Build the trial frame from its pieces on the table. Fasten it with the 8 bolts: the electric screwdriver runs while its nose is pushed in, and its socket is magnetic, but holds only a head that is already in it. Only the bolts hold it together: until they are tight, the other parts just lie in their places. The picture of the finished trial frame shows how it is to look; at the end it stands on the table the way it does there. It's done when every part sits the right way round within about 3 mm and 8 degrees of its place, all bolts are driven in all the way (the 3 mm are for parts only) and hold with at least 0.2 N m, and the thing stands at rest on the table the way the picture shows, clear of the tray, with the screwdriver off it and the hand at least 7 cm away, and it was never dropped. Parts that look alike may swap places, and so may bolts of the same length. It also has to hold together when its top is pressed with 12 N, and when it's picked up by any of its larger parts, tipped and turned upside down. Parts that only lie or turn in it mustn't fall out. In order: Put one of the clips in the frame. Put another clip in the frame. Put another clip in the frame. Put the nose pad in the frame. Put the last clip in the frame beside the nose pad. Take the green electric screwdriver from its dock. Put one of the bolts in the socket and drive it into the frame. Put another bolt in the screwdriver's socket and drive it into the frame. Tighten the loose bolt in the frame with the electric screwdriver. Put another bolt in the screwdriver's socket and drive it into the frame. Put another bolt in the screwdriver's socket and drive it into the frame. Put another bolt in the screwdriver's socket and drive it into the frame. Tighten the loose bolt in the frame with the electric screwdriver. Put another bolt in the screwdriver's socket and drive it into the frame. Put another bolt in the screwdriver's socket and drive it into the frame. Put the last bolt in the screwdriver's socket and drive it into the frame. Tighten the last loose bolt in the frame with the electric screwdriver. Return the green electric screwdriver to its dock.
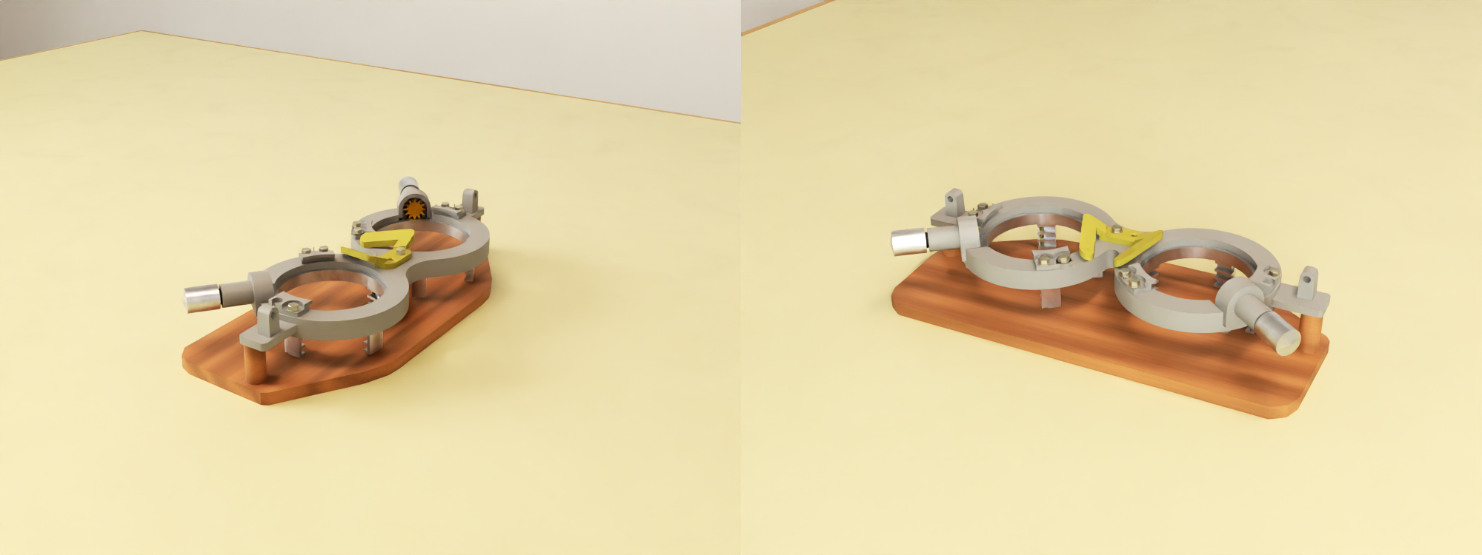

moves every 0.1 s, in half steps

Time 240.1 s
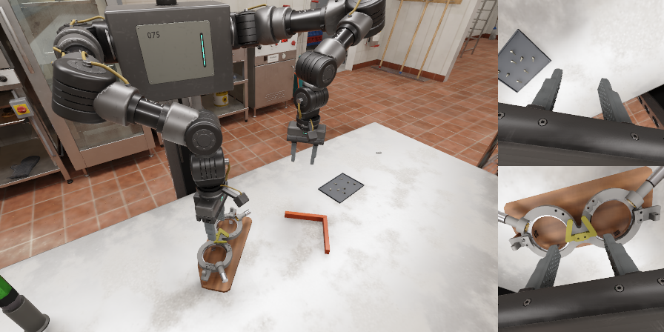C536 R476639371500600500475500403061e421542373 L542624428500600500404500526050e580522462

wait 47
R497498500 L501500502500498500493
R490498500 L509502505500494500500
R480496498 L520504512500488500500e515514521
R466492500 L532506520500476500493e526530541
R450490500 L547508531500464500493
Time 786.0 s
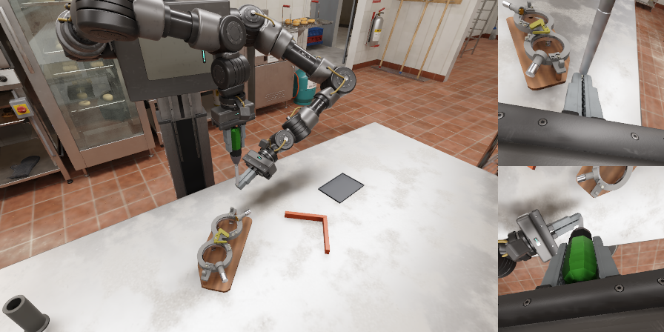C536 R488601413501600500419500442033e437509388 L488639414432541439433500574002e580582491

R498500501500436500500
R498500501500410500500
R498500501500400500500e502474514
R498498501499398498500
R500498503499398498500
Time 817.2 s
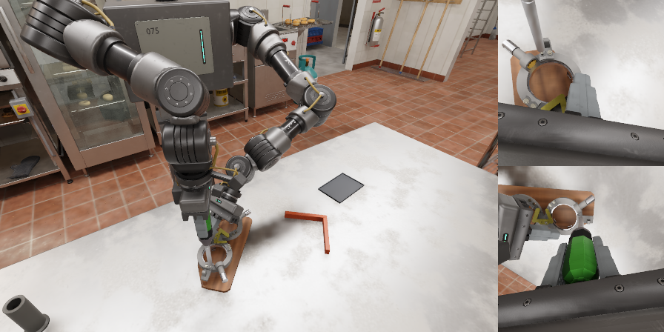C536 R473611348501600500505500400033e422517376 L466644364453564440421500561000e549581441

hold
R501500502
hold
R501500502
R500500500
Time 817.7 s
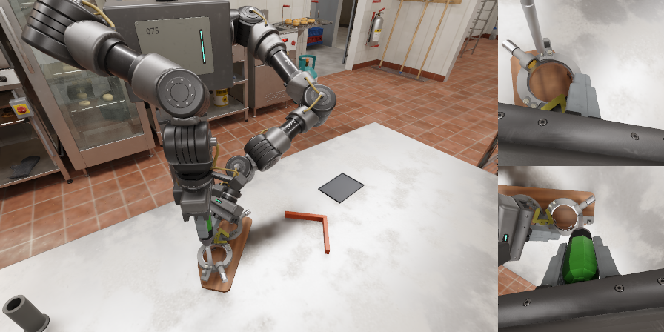C536 R474612348501600500505500400033e422517376 L466644364453564440421500561000e549581441

R498500501
R498500501
R498502501
R500504500
R500498500
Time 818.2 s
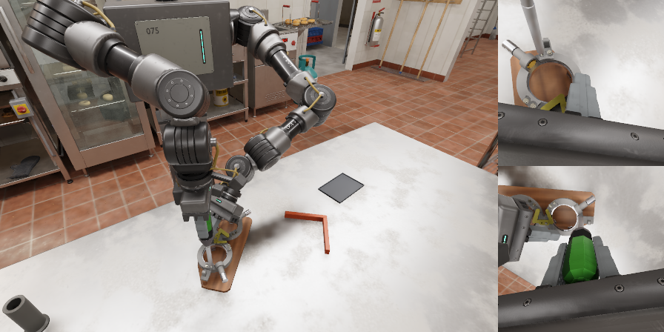C536 R474612348501600500505500400033e422517375 L466644364453564440421500561000e549581441

hold
hold
hold
hold
hold
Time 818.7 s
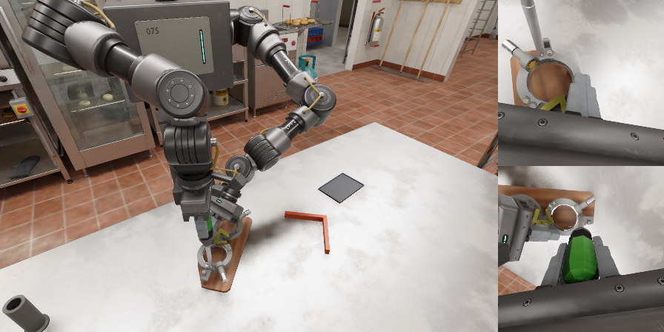C536 R474612348501600500505500400033e422517376 L466644364453564440421500561000e549581441

hold
hold
hold
hold
hold
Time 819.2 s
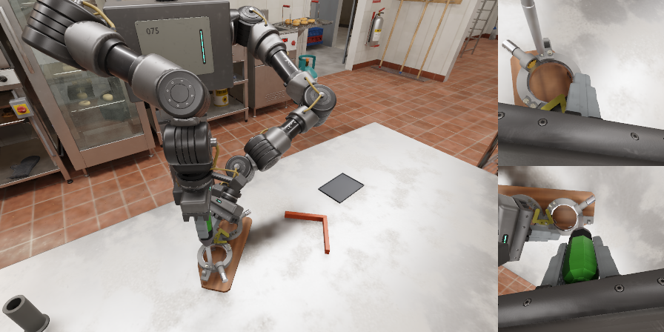C536 R474612348501600500505500400033e422517376 L466644364453564440421500561000e549581441

R499498498
hold
hold
hold
R501496502
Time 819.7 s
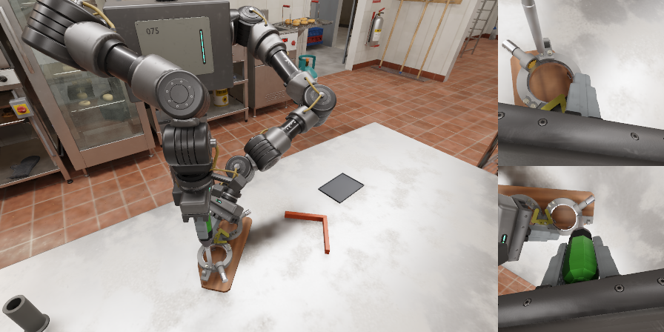C536 R474612347501600500505500400033e422517376 L466644364453564440421500561000e549581441

R501496504
hold
R498498501
R497498500
hold
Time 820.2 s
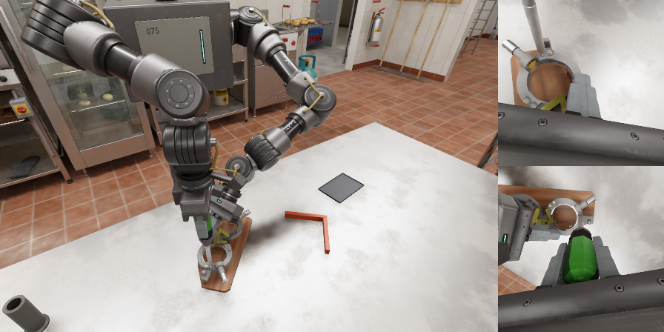C536 R473612348501600500505500400033e421517375 L466644364453564440421500561000e549581441

hold
R502498499
hold
hold
R500498503
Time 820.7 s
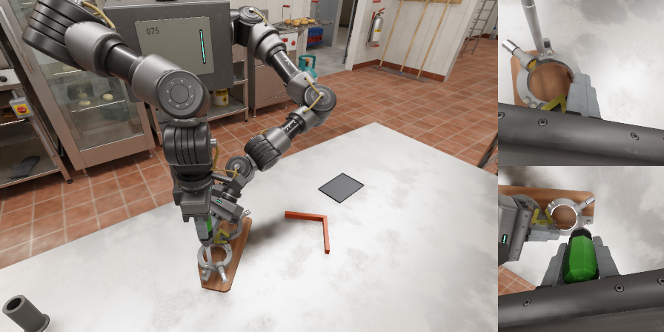C536 R474612348500600500505500400033e422517376 L466644364453564440421500561000e549581441

hold
R498500501
R500502500
hold
R500500500
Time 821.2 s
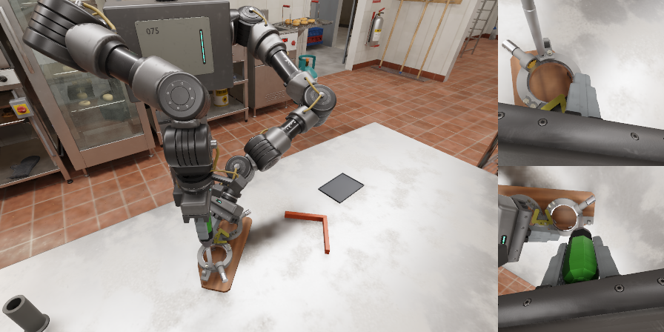C536 R474613348500600500505500400033e422518375 L466644364453564440421500561000e549581441

hold
R501500502
R501500502
hold
R500498500
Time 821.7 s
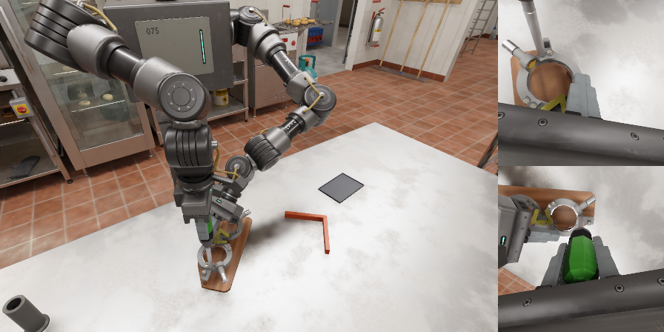C536 R474613348500600500505500400033e422518376 L466644364453564440421500561000e549581441

hold
hold
hold
hold
hold
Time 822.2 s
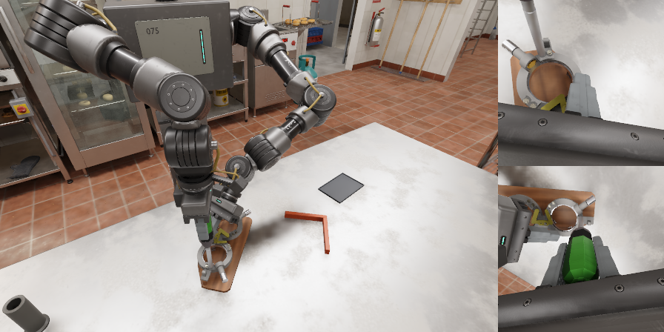C536 R474613348500600500505500400033e422518376 L466644364453564440421500561000e549581441

hold
hold
hold
hold
hold
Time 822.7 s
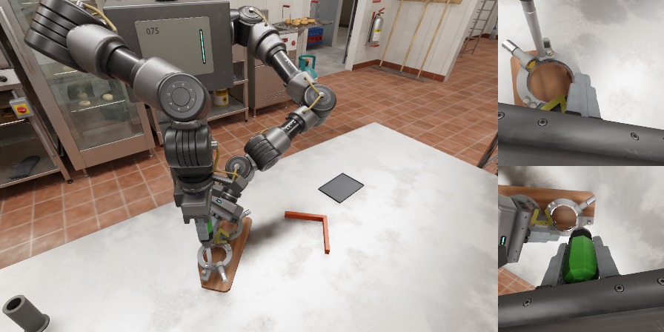C536 R474613348500600500505500400033e422518376 L466644364453564440421500561000e549581441

hold
R499498498
R499500498
hold
R501498502
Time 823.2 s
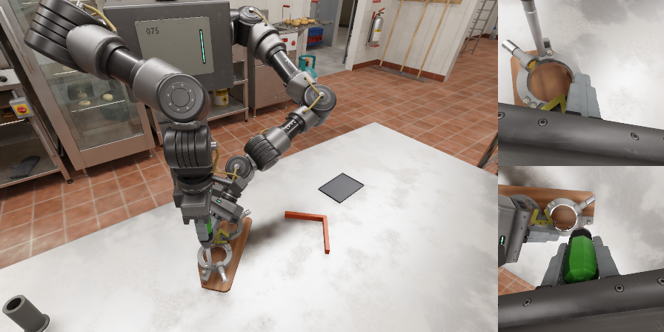C536 R474613347500600500505500400033e422518375 L466644364453564440421500561000e549581441

R503498503
hold
R500498503
hold
hold
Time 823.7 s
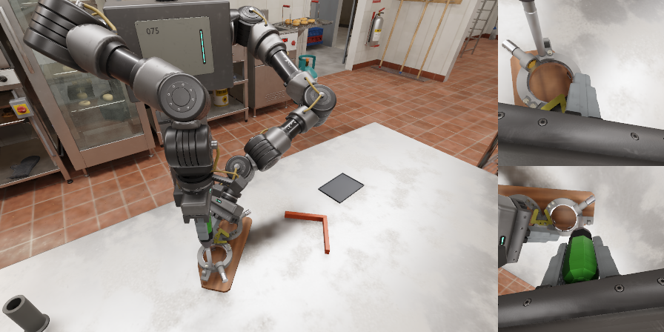C536 R474613348500600499505499400033e422518375 L466644364453564440421500561000e549581441

R500498503
R498498501
hold
R500498500
hold
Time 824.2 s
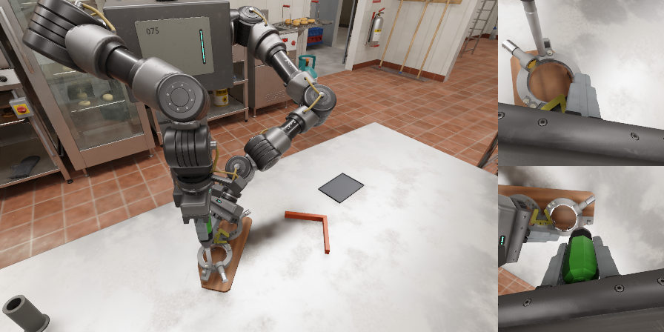C536 R473613348500600499505499400033e422518375 L466644364453564440421500561000e549581441

R501498502
hold
R501500502
hold
hold
hold
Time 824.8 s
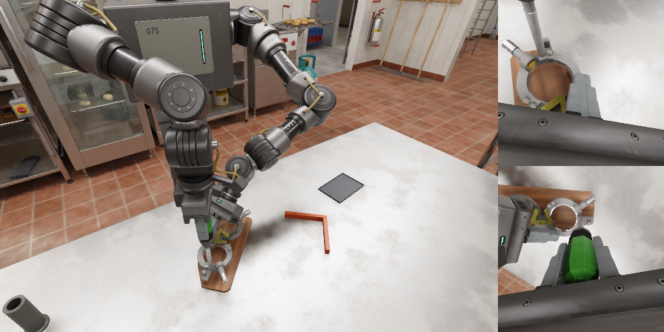C536 R474613348500600499505499400033e422518376 L466644364453564440421500561000e549581441

hold
hold
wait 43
R500502500 L500502500
R500504500 L500504500
R498506501 L501508502
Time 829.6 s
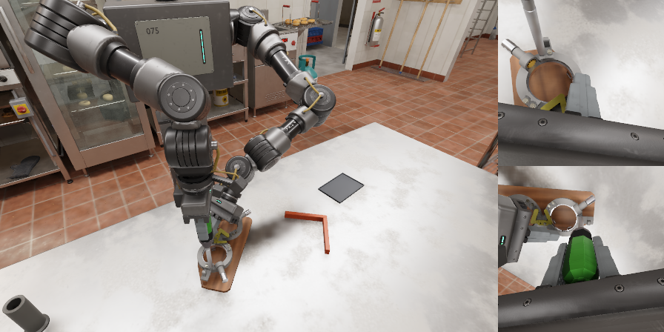C536 R474613348500600499505499400033e422518376 L466645364453564440421500561000e549581441

R500508503 L501510502
R498508501 L501512502
R500508500 L500510500
L500508500
L500506500
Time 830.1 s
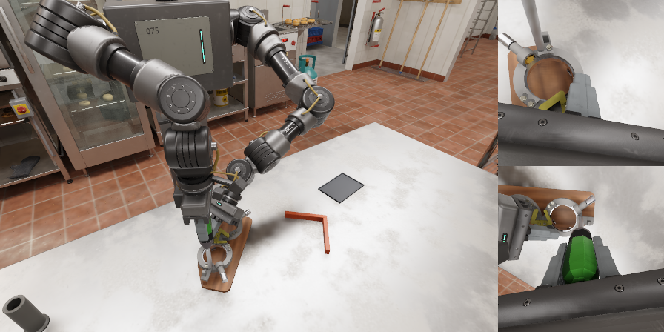C536 R473614348500600499505499400033e422519375 L466647364453564440421500561000e549583441

L500506500
R500508500 L502508499
hold
R500510500 L501510502
hold
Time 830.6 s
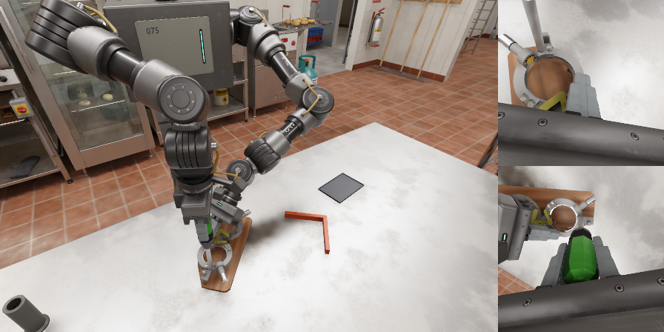C536 R473614348500600499505499400033e422519375 L466647364453564439421500561000e549583442

hold
hold
hold
hold
hold
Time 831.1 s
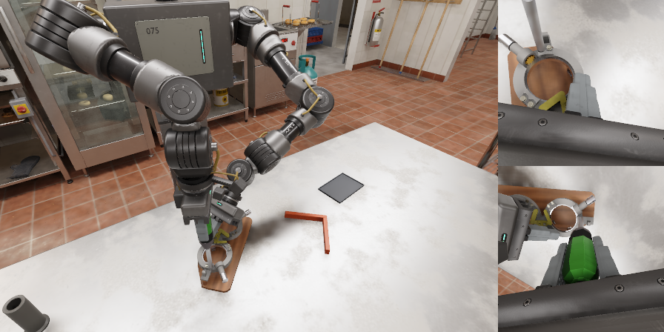C536 R473614348500600499505499400033e422519375 L466647364453564439421500561000e549583442

hold
hold
R500508500
hold
hold
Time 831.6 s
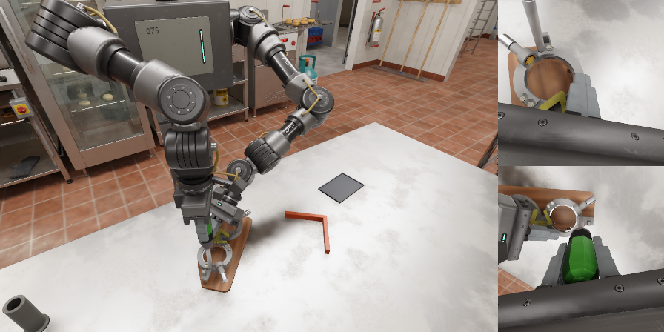C536 R473614348500600499505499400033e422519375 L466647364453564439421500561000e549583442

R500510500
hold
hold
R500510500
hold
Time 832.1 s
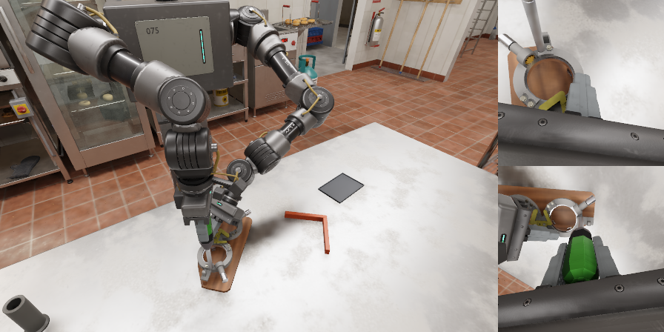C536 R473615348500600499505499400033e422519375 L466647364453564439421500561000e549583442

hold
hold
hold
R500510500
hold
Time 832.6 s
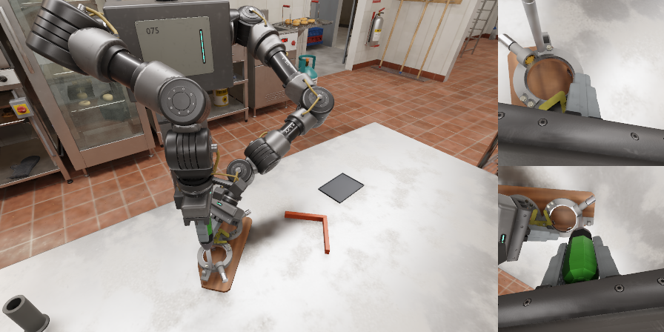C536 R473615348500600499505499400033e422520375 L466647364453564439421500561000e549583442

hold
hold
hold
hold
hold
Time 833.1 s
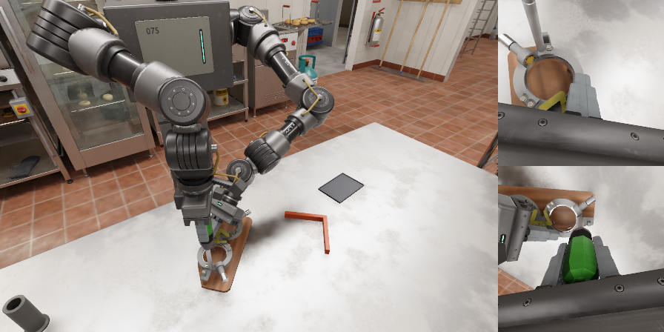C536 R473615348500600499505499400033e422520375 L466647364453564439421500561000e549583442

hold
hold
hold
R500508500502502499500
hold
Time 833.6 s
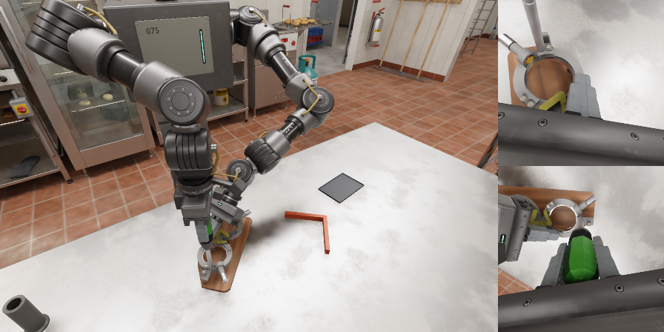C536 R473615348501600499504499400033e422520375 L466647364453564439421500561000e549583442

hold
hold
hold
hold
hold
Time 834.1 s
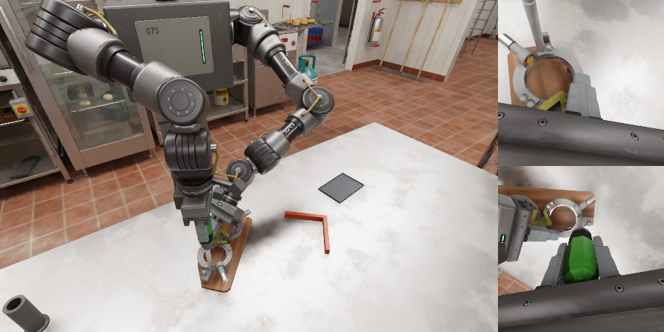C536 R473615348501600499504499400033e422520375 L466647364453564439421500561000e549583442

hold
hold
hold
hold
hold
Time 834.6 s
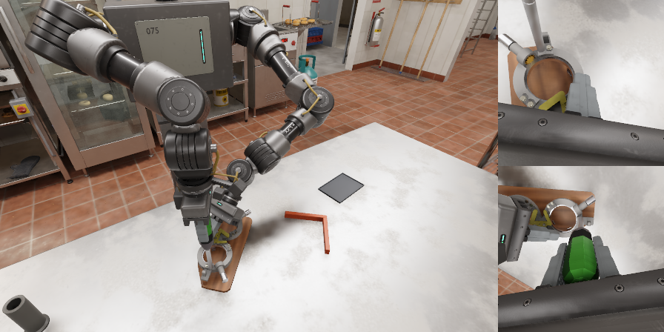C536 R473615348501600499504499400033e422520375 L466647364453564439421500561000e549583442

R500504500
R500500500
R500496500
R500492500
R498488501
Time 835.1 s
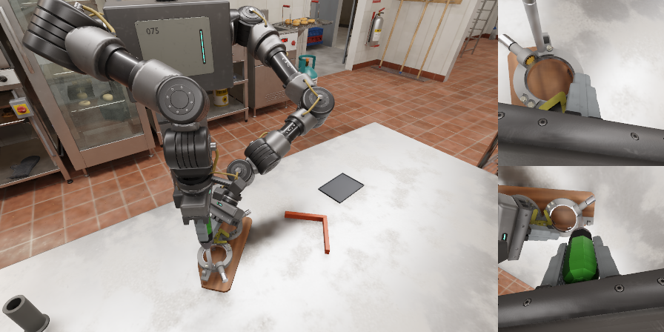C536 R473614348501600499504499400033e421519375 L466647364452564439421500561000e549583442

R495486504
R489490506
R485494504
R488500502
R494502499
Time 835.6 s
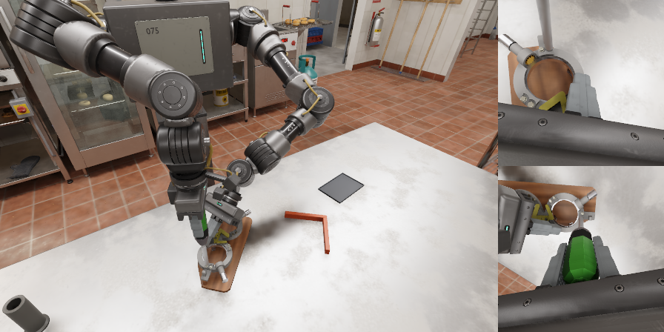C536 R471612349501600499504499400033e418517374 L466647364453564439421500561000e549583442

R499504498
hold
hold
hold
hold
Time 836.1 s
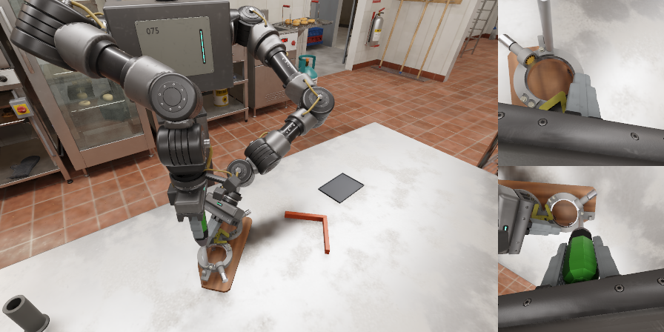C536 R471613349501600500504499400033e418517374 L466647364453564439421500561000e549583442

hold
hold
hold
hold
R500502500
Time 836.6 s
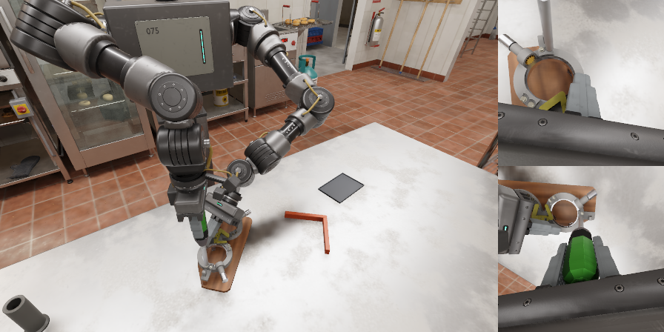C536 R471613349501600500504499400033e418517374 L466647364453564439421500561000e549583442

R500504500
R500508500
R500510500
R500510500
hold
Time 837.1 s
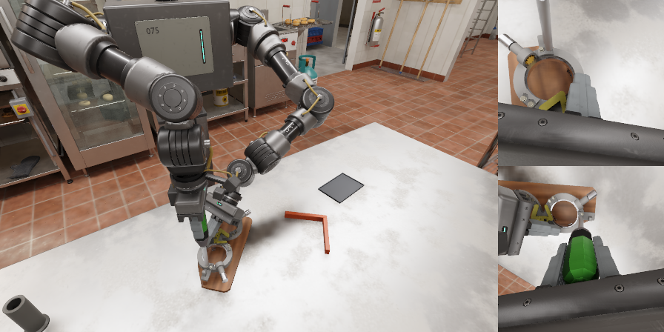C536 R471614349501600499504499400033e418518374 L466647364453564439421500561000e549583442

hold
R497508500
hold
hold
R498510501
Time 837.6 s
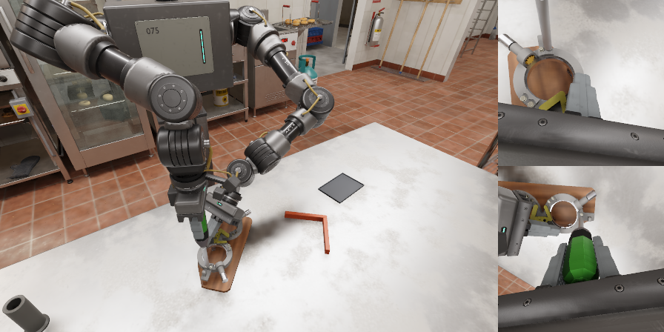C536 R471614349502600498504498400033e418518374 L466647364453564439421500561000e549583442

R500510500
hold
hold
hold
hold
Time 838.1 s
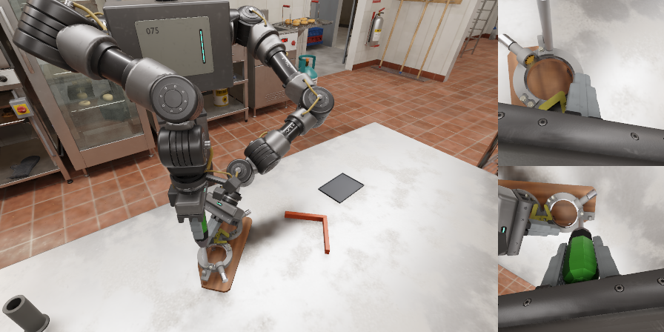C536 R471614349501600499504499400033e419518374 L466647364453564439421500561000e549583442

R500510500
hold
hold
hold
R501510502
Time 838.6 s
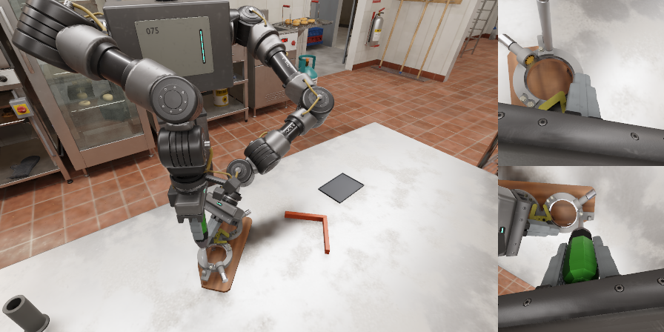C536 R471614349501600498504498400033e419518374 L466647364453564439421500561000e549583442

hold
hold
hold
hold
hold
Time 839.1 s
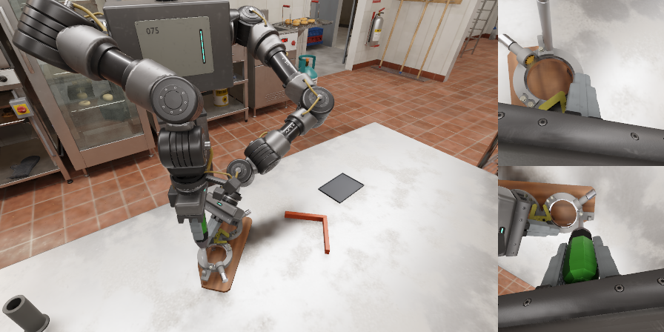C536 R471614349501600498504498400033e419518374 L466647364453564439421500561000e549583442

R501508502
R500510500
hold
hold
R501508502
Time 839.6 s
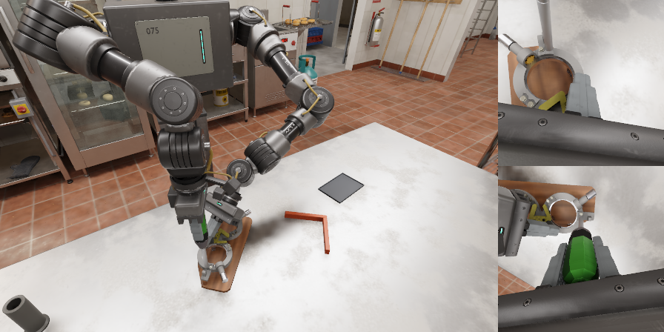C536 R471615349501600499504499400033e419518374 L466647364453564439421500561000e549583442

hold
hold
R501510502
hold
hold
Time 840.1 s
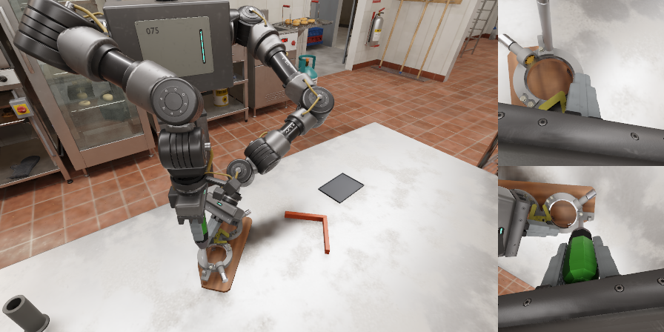C536 R471615349501600499505499400033e419519374 L466647364453564439421500561000e549583442

hold
hold
hold
hold
hold
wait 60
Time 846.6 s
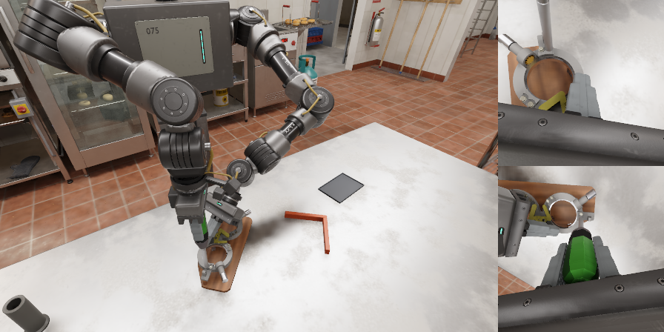C536 R471615349501600499504499400033e419519374 L466647364453564439421500561000e549583442

hold
hold
hold
hold
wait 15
R500506503
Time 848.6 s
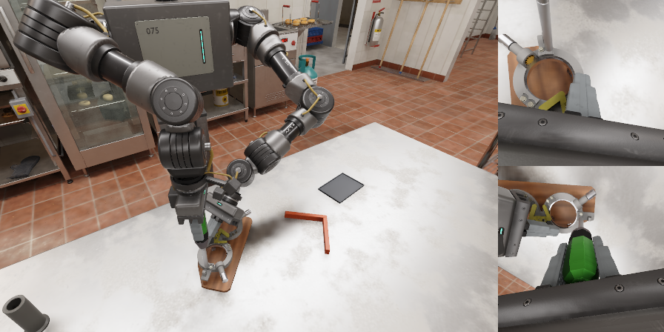C536 R471615349501600499504499400033e419519374 L466647364453564439421500561000e549583442

R500502503
R501498502
R501494502
R501490502
R501486502 L501510502
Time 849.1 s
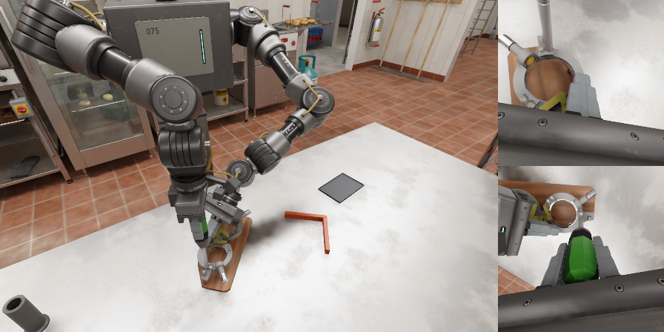C536 R471614349501600499504499400033e418518374 L466647364452564439421500561000e549583442

R501484502
R498488501 L501508504
R499492498 L502506506
R496490495 L505500506
R486484493500502500500 L510490512
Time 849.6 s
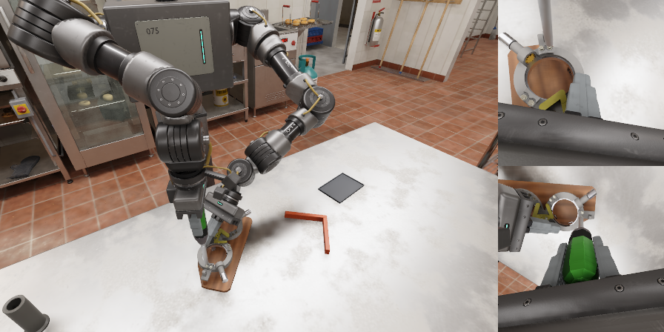C536 R470611349501600500504500400033e418516374 L467647365453564440421500561000e549583442

R472478492500506500500 L519478520503500497500
R454476489500508500500 L530470530506500495500
R439476483500510500500 L540470539509500492530
R423480476501514502500 L552476547512498490500
R412482472500518500500 L562478553515500487500
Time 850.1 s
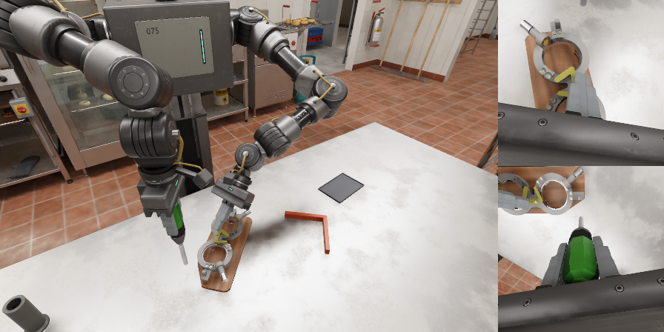C536 R457606344501600500496500400033e405511370 L476640374457570444421500561001e559575445

R406482471500518500500 L567482556520500486500
R405480470500516500500 L570482559521500485500
R405480467500516500500 L570482562521500485500
R406482469500518500500e421500493 L570482562521500485500e533440512
R405482470501518502500 L571484561521500485500
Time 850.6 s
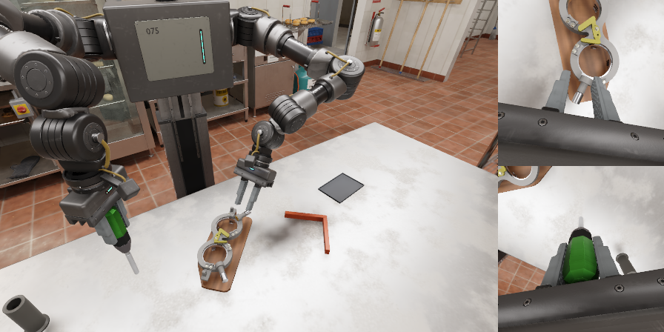C536 R431601336501600499479500402033e381508367 L495635390467584457421500561030e570561450

R405482473501516502500 L573484559522502482500
R405482473500516500500 L574484561523500484500
R405484473500518500500 L572482562523500484500
R403484471500518500500 L574482564523500484500
R405484470498518501500 L575482562521500485500
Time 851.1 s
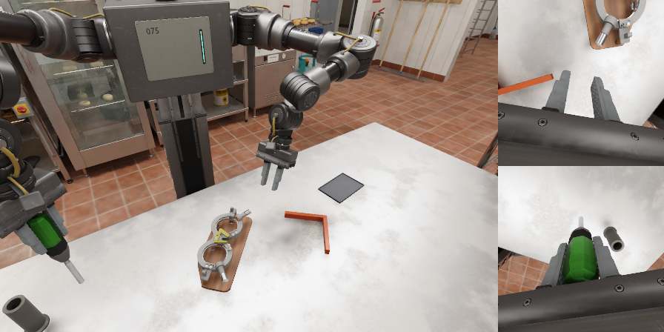C536 R407597328501600500465500406033e362507369 L513631404479594473421500561030e577548456

R408482470498516501500 L574482561521500485500e519456523
R412482472500516500500 L574482561522500482500
R417488475500516500500 L574482561522500482500
R427496478500514500500 L567484559520500486500e512458521
R446498482498510501500 L555486548517500489500e509452514
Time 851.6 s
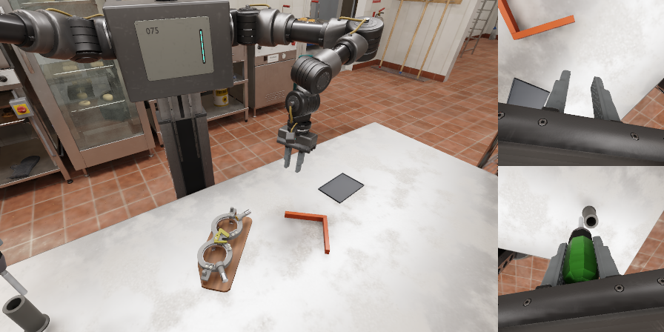C536 R382594320501600500450500413033e350507371 L534625422494600493421500561030e582537463

R464502488498506501500 L545490538514500491500e502456506
R481506495e495512504 L529496525511500494500
R493502498 L519496513505500496500e497480500
L509498508503500497500
L501494502
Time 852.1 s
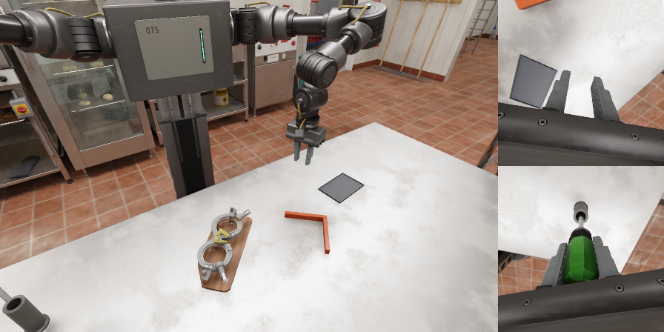C536 R376596318501600499448500415033e348509372 L541624428500600500421500561030e583530464

hold
hold
hold
hold
hold
